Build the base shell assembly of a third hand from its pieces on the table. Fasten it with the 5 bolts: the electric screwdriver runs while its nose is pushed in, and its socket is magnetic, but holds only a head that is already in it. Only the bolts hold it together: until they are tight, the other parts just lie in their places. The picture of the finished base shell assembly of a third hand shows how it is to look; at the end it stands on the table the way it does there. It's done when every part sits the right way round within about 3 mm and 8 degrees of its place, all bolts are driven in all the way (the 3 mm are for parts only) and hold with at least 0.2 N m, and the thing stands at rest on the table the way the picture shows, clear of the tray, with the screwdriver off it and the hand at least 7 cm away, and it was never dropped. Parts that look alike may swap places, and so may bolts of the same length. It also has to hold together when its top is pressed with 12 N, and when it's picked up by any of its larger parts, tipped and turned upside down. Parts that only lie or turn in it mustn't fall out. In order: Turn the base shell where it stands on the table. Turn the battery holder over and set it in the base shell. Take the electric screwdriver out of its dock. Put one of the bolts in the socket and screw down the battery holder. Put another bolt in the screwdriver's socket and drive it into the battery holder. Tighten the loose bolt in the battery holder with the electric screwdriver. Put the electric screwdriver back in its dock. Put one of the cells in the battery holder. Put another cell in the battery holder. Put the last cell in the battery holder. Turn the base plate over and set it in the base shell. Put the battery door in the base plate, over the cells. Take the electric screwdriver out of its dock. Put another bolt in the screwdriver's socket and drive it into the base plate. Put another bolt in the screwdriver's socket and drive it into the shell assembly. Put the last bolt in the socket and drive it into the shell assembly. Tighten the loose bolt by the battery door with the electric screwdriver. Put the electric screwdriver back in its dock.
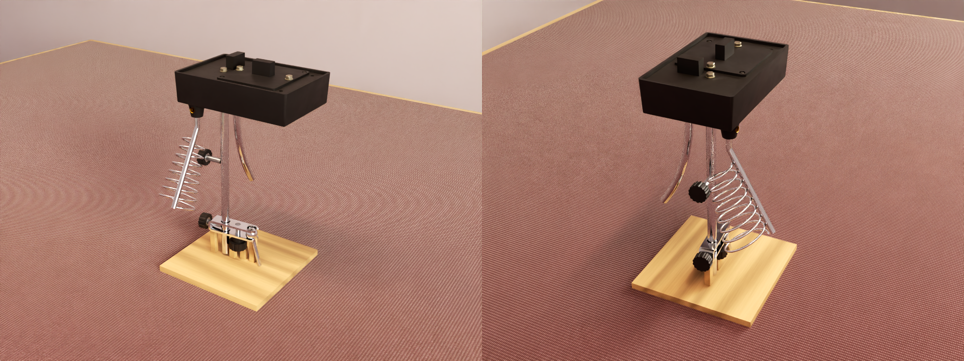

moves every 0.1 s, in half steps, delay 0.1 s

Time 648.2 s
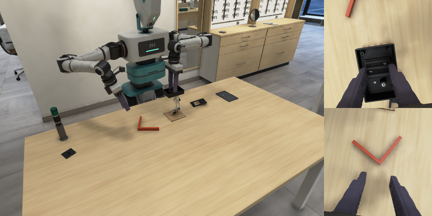C532 R448656499529594515549499413046e364601529 L513651541496600499452499588044e568590595

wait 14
L501502498
L499502497
hold
hold
hold
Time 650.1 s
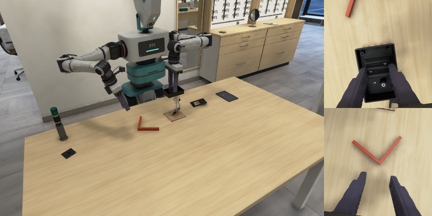C532 R448656499529594515549499413046e364601529 L513651541497600498452500587044e568590595

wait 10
L499502497499500502504
hold
hold
hold
hold
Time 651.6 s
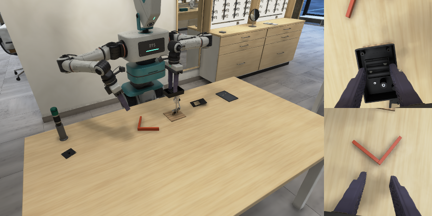C532 R448656499529594515549499413046e364601529 L512651541496600498452500587047e568590595

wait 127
L500500500
L500488500
L500472500
L501446503
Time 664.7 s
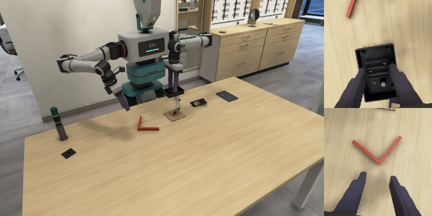C532 R448656499529594515549499413046e364601529 L512650541496600498451500587048e568590595

L503426505
L505416504e491448508
L503416503e486434512
L503432503e485438514
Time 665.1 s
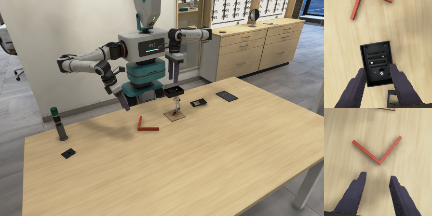C532 R448656499529594515549499413046e364601529 L513631542496600498452500587048e567578598

L504452501e489452513
L504474501
L502492501
hold
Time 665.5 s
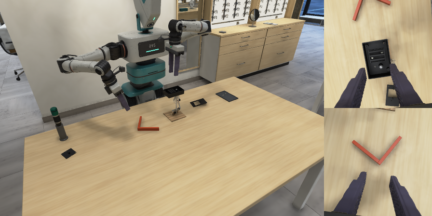C532 R448655499529594515549499413046e364601529 L514624543496600498452500588048e565571599

hold
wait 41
L503502499498500499500
L514506490495502496500
L532514479487506494500
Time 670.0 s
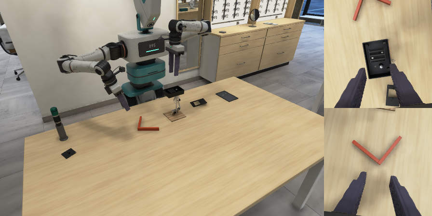C532 R448656499529594515549499413046e364601529 L514625542496600497452501588048e566572600

L553520467478512491500
L573524457470516488500
L590526452464520482500e548516545
L598524450459526476500
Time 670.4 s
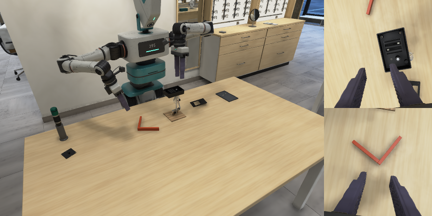C532 R448656499529594515549499413046e364601529 L528629534503598479461521590048e574575607

L601518455458534469500
L597512462459538465500
L585506473460540462500
L568498485461544458500
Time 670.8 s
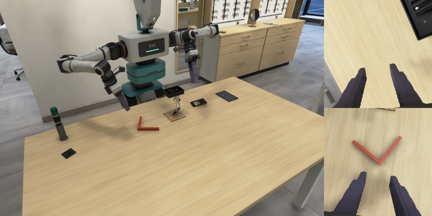C532 R448656499529594515549499413046e364601529 L547633525514586451489551586048e583580618

L549494497466544457500
L529490507471542461500
L512488514475540462500
L501488517480534466500
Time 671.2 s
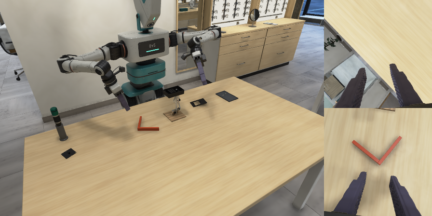C532 R448656499529594516549499413046e364601529 L559632524517564425534567565048e592588635

L494492517483526474500
L491494514487518481500
L493496508493512489500
L497498503
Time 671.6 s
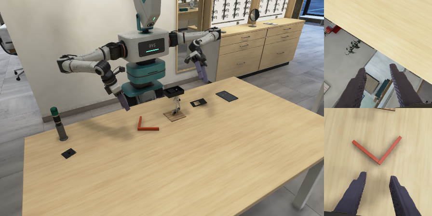C532 R448656499529594515549499413046e364601529 L558630528512550414561565546048e594592646

hold
L502500501
hold
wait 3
L501498498498500499500
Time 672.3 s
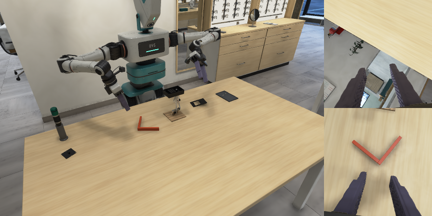C532 R448656499529594515549499413046e364601529 L558630529511549414563564544048e594592647

L501494492494504498500
L501488485489508494500
L502480480484514491500
L503474478477520486500
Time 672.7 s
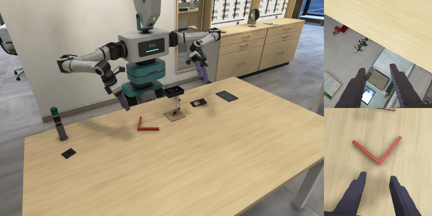C532 R448656499529594515549499413046e364601529 L558628526508543410567565537048e595594648

L503472478473524481500
L501474484472526476500
L498480493471530467500
L494494504471534461500
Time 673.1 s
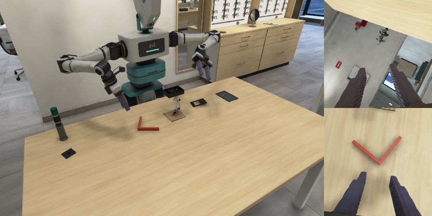C532 R448656499529594515549499413046e364601529 L559622522496524403581557511048e595599653

L489512520477536455500
L485536533481538449500
L481560546486542447500
L480586561495542446500
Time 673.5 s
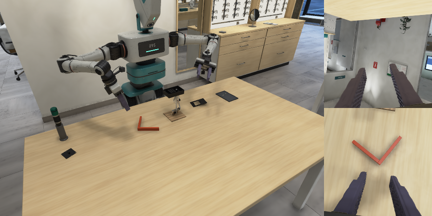C532 R448656499529594515549499413046e364601529 L556627527474513404595523478048e594606662

L482602574501542446500e491514541
L485618584509542448500e489514541
L493624590514542452500
L501620593516538457500e492504531
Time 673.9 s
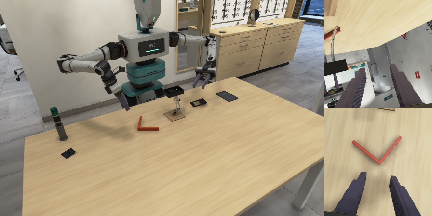C532 R448655499529594515549499413046e364601529 L553651544454530417585487448048e592611671

Re499502502 L504608590518532464500
L509588581518528472500e493504521
Re499494502 L510568564515522480500
L508548545511514487500e497504509
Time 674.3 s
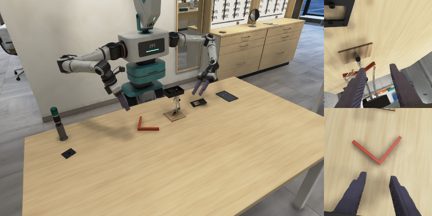C532 R448656499529594515549499413046e364601529 L554673562446552434565475428048e590611678

Re499496502 L504520520505506491500
L500506506503502497500e499504502
Re499494502
Le500504500
